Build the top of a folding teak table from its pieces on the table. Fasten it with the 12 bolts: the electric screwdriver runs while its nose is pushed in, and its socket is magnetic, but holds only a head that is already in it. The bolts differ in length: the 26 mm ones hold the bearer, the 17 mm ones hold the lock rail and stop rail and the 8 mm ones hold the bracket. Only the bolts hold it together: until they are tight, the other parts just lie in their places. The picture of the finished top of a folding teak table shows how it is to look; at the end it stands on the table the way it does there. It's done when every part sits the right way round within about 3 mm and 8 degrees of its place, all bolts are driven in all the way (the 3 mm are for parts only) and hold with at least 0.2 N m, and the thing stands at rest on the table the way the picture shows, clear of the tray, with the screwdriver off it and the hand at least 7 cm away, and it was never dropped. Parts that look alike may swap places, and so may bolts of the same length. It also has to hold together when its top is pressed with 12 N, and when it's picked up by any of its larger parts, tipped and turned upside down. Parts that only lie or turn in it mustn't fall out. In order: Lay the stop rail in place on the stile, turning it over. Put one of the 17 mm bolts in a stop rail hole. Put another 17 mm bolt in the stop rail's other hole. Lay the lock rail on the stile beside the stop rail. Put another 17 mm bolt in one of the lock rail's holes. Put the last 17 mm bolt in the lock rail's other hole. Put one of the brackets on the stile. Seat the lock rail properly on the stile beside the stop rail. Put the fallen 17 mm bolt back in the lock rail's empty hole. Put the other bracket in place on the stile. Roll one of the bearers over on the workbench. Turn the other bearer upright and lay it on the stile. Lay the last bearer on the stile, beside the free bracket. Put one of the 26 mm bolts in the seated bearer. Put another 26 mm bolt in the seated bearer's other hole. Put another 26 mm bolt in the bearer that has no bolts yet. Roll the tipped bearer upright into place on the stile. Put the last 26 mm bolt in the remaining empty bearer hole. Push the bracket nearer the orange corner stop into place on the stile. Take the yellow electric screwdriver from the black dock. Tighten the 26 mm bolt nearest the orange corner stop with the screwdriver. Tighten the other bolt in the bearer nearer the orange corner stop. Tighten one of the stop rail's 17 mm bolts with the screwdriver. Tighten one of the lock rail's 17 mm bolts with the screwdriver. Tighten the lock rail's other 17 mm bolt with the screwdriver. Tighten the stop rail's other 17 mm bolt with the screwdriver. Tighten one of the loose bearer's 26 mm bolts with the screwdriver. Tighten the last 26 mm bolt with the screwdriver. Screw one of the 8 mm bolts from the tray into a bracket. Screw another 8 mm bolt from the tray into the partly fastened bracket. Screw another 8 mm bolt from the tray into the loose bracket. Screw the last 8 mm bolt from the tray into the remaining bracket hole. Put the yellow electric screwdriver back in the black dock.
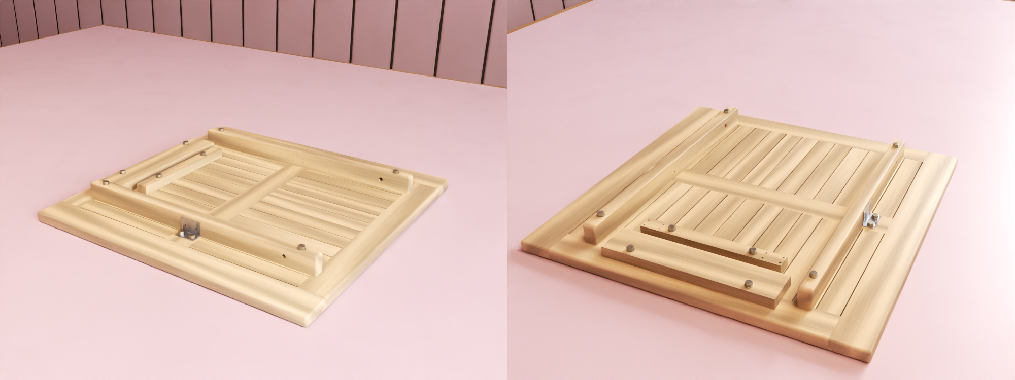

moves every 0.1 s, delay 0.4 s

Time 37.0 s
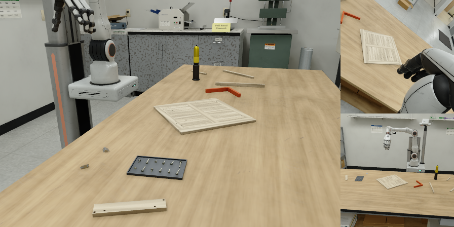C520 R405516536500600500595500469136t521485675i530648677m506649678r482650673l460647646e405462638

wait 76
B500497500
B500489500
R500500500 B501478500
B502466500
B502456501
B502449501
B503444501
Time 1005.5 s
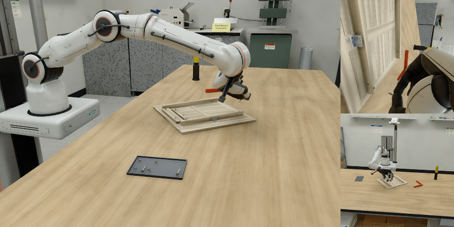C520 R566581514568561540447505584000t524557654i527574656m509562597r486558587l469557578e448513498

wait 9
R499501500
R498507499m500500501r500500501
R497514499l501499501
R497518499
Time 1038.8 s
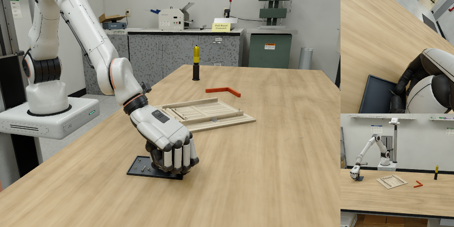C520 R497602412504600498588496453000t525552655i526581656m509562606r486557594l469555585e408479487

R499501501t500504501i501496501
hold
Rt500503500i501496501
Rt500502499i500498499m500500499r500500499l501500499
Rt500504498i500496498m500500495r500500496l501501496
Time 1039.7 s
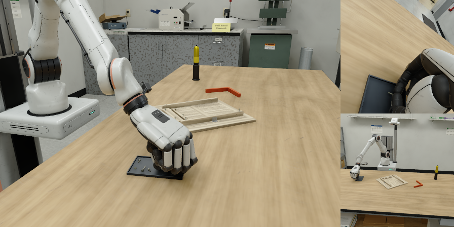C520 R497602412504600498588496453000t525558655i527575657m509562606r486557594l469555585e408479487

R499499501m500500496r500501496l500501497
R499495501m500500496r499501497l500501497
R499489500m500501497
R499484500t500502499i500498499m500501498r499502498
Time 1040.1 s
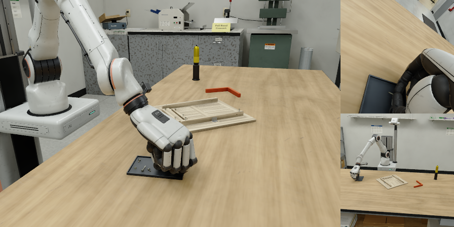C520 R497602412504600498588496453000t524559654i527575656m509562599r486557588l470556580e408479487

R499483500
R500487501
R500494501
hold
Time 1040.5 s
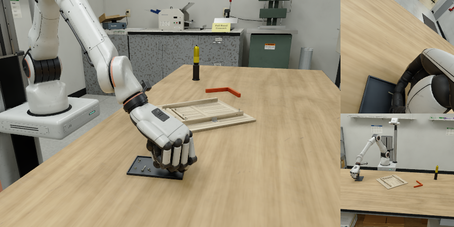C520 R497600412503600498588496453000t524559654i527575656m509562594r486558584l470558576e407478488

hold
hold
hold
Rm500500501
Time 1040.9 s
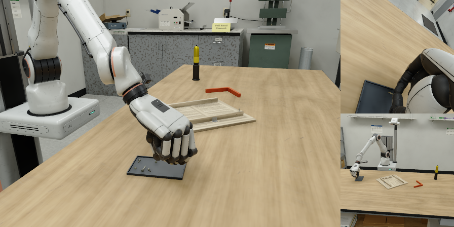C520 R497596412503600498588496453000t524559654i526575656m509563593r486559583l470558575e406477490

hold
hold
hold
hold
hold
Rr500500501
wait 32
R499498502l500500501
R499496505502499501500
R499493510504497502500t500501499m500500501r500500501
R499490517506494504500m500500502l501499501
R499487524508492506500i500499499r500500501
R499485530509491508500m500500502r500500501l501499501
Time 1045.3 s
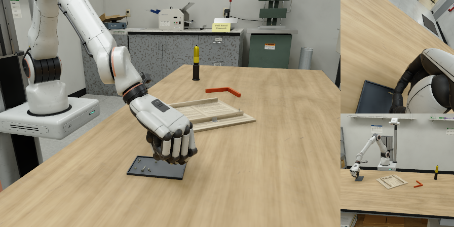C520 R497595413503600498588496453000t524559654i526575656m509563594r486559584l469558576e406477490

R499485535510491510500i500499500r500500501l501500501
R499486537510492512500m500500502
R500487537510492514500r500500501
R500489537508493516500l500500501
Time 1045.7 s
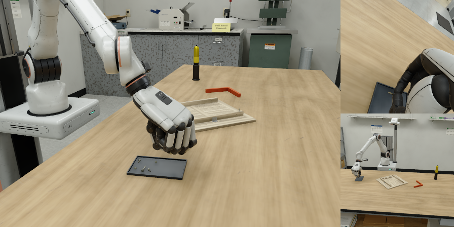C520 R496591421496600508592507462000t524559654i526575656m509563596r486559585l469557577e405476491

R500490538506494517500
R501491539504495517500
R501491540501496518500
R500492541499497518500
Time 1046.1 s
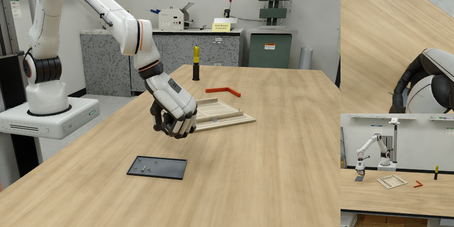C520 R495585438477595519593528475000t524559654i526575657m509562597r486559586l470557578e408476494

R500493542497498518500
R500495541495499517500
R500496541492499516500
R499496540490500515500
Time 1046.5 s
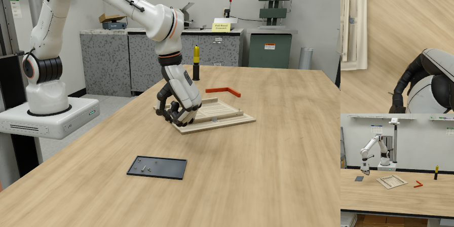C520 R494581454452586520584551482000t524559654i526575657m509562597r486559587l469557579e414477497

R499497540489501514500i500498499
R499498540487501512500
R498498540485502510500r500499501
R497499539484502508500
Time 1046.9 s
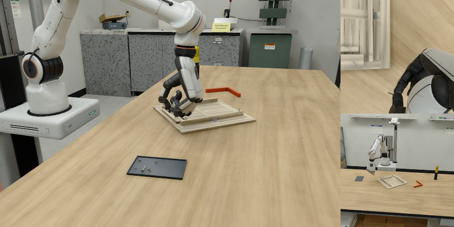C520 R493579471433573512570567476000t524559654i526575657m509562597r486559587l469557579e420478505

R497500537484502507500
R498500536484502505500
R498500536483502503500
R497501535483503501500t500501500
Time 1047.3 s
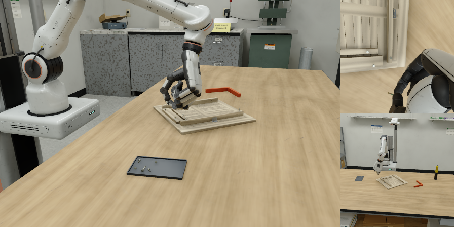C520 R492577487423563500558571459000t524559654i526575657m509562597r486558587l469557579e425479515

R496501533483503499500
R496502532483502498500
R497502532483502497500
R497503531484502495500
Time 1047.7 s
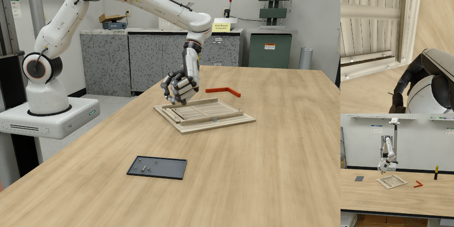C520 R491577503419558488552561440000t524559654i526575657m509562597r486558587l469557579e427480525

R496503530485502494500
R495504528485502493500
R496505527486501492500
R496504525488501492500
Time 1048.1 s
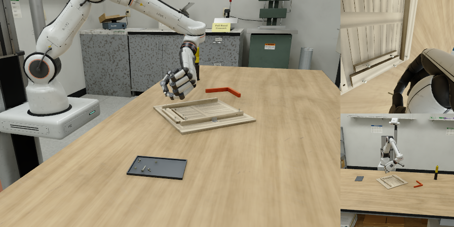C520 R491578516422557476552540424000t524559654i526575656m509562597r486558587l469557579e429482535

R497503519490501493500
R497503513493501496500t501501500
R498502508496501498500
hold
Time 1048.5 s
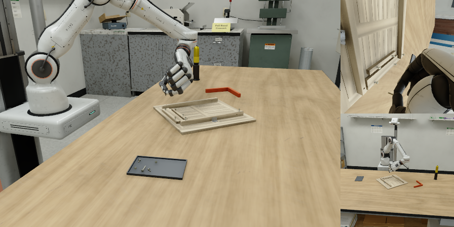C520 R490580528428560465554515417000t524559654i526575656m509562597r486558587l469557579e429484545

R499500500
hold
hold
hold
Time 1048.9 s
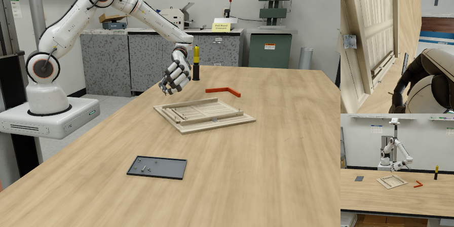C520 R490581533432561459553503415000t525559655i526575656m509562597r486558587l469557579e429486550

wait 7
R499500500t500501499
R499507500
R500514501m500500501
R500518501l501500501
R500517501
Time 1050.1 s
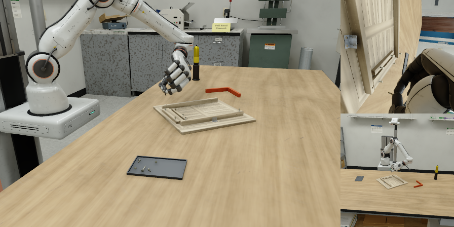C520 R490581533432561460553504415000t525559655i526575656m509562597r486558587l469557579e430486550

R499510500
R499502500m499500501
hold
Rr500500501
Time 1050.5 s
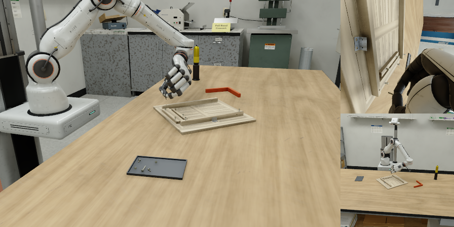C520 R490585534431561460553504415000t525559654i526575656m509562598r486558587l469557579e432489551

Rm500500501
hold
hold
hold
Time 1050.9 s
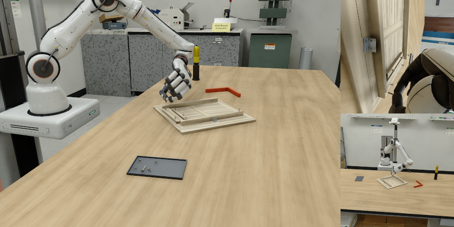C520 R490589534431561460553504415000t525559654i526575656m509562599r486558588l470557580e433490552

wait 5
R499500499
R499502499
R499503499
R499502499
R498500498
R498500498
hold
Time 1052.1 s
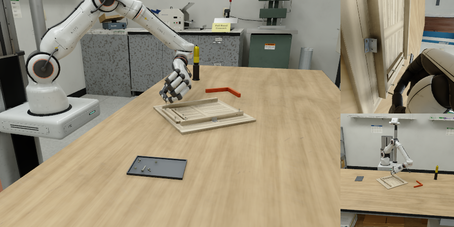C520 R490590534432561460553504415000t525559654i526575656m509562599r486558588l470557580e433490552

R499500498
R498500498
hold
R499500499
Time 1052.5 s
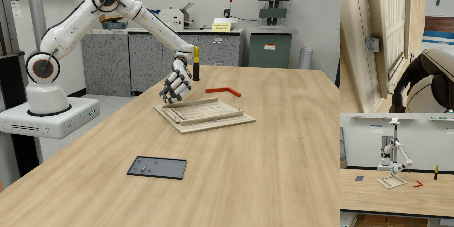C520 R490591533431561460553504415000t525559654i526575656m509562599r486558588l470557580e433490552

hold
R500500500499500500500
R500500501498500502500
R500501502496500504500
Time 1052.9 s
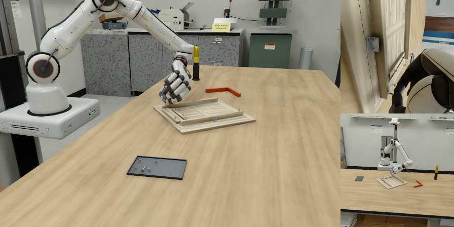C520 R490591533432561460553504415000t525559654i526575656m509562599r486558588l470557580e433490552

R501501502494500506500
R501501502493500508500
R501501501493500508500
R501501501495500506500l500499500
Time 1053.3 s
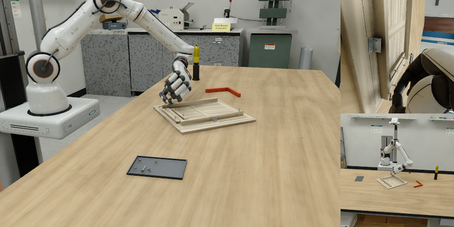C520 R490591533430558459553503415000t525558654i527575656m509562599r486558589l470557580e434491552

R500501501
R499500500499500501500
hold
hold
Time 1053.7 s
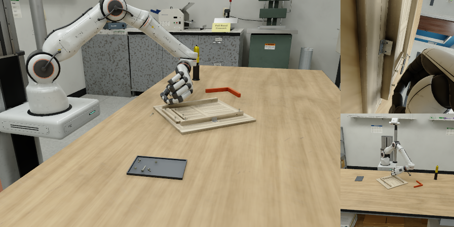C520 R491591534425547453553500415000t525558654i527575656m509562599r486558589l470557580e439499556

hold
hold
hold
hold
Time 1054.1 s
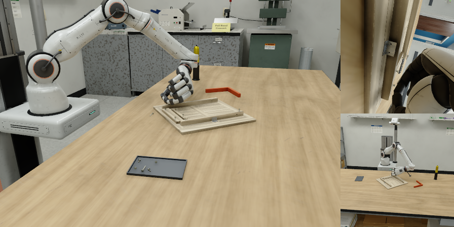C520 R491592534424545453553500415000t525558654i527575656m509562599r486558589l470556580e441501557

Rt500500499i500501500m500500502r500500501l500500501
Rt500498500i500503500m500500504r500500503l500500502
Rt500496500i500504500m500500506l500499503
Rt500496501r500500503l500500503
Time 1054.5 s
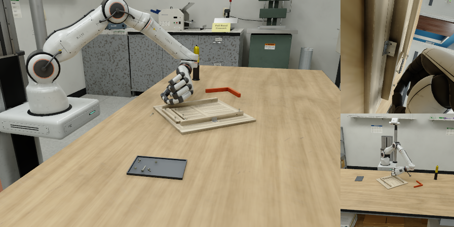C520 R491592534424545453553500415000t525558654i527575656m509562599r486558589l470556580e441501557

Ri499502500r500499503l500500503
Rt500497500i499503500l500500502
hold
Rt500498500
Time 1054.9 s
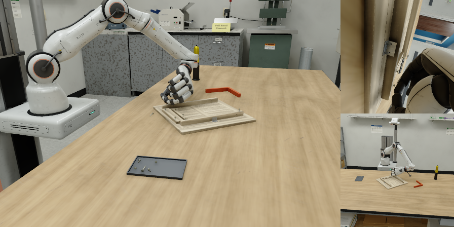C520 R491592534424545453553500415000t524556654i527578656m509562604r486558591l470555582e441501557

hold
hold
hold
hold
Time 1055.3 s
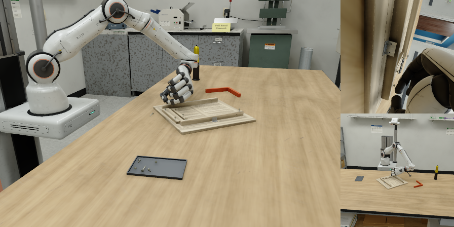C520 R491592534424545453553500415000t524553654i526581656m509562606r486557594l470555585e441501557

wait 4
R500497500
R501494502
R502490502
R502487502
R501484501
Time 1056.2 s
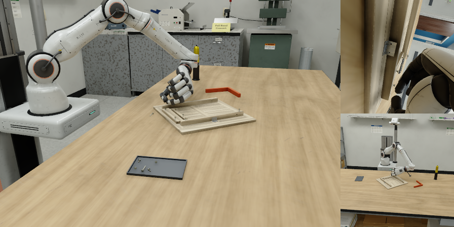C520 R491592534424545453553500415000t524552655i526581656m509562606r486557594l470555585e441501557

R500483501
R500487500
hold
hold
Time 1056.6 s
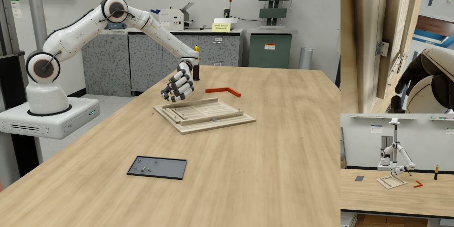C520 R492588535424545453553500415000t524552655i526581656m509562606r486557594l470555585e440500557

hold
hold
hold
hold
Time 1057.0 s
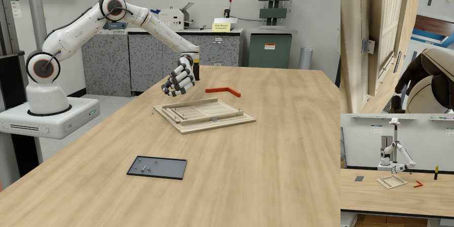C520 R492583535424545453553500415000t524552655i526581656m509562606r486557594l470555585e439498556

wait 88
B499501500
B492505500
B481512500
B469519500
B459526500
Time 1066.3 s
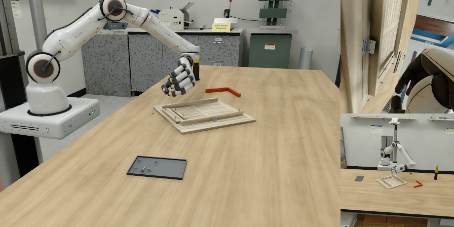C520 R492583535424545453553500415000t524552655i526581656m509562606r486557594l470555585e439499556

B453529500
B451531500
B450531500
B454529500
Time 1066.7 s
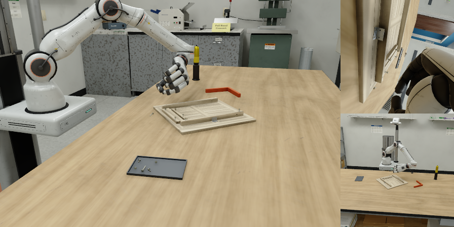C520 R486583542424545453553500415000t524552655i526581656m509562606r486557594l470555585e433499563

B460525500
B468520501
R499499499 B479513501
B491506500
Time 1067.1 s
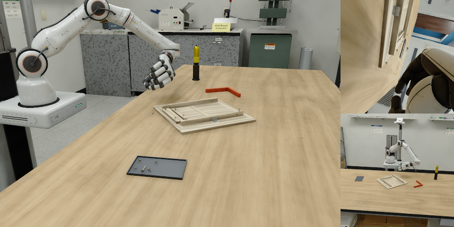C520 R470583562424545453553500415000t524552655i526581656m509562606r486557594l470555585e417499582

hold
hold
hold
hold
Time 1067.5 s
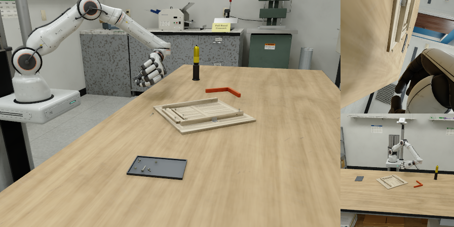C520 R458583575424545452553500415000t524552655i526581656m509562606r486557594l470555585e406498595

hold
hold
hold
hold
hold
